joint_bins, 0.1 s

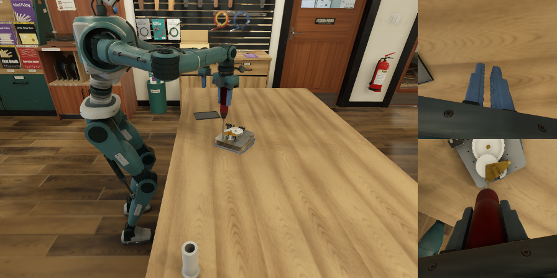R joints 84 52 -84 89 -94 91 5, 507 -297 225, 0 0 -100, 53 -85 0, 36. L joints 56 36 -55 76 61 -96 1, 539 260 123, 0 0 -100, 50 87 0, 10. Torso joints 432. Base. Camera 204 -1240 605, 21 84 -50, 97 -23 1

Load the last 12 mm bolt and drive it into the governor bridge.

128 128 128 128 128 128 128 1 128 128 128 128 128 128 128 23 128 128 128 128
